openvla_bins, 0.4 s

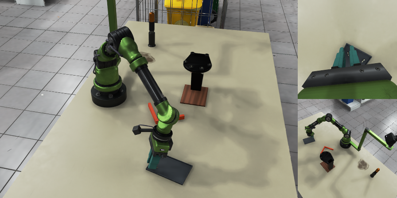R 12 235 1116, -24 83 50, -15 -54 83, 18. Camera 898, -1 -79 -61

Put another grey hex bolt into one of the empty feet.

129 134 132 128 128 128 35
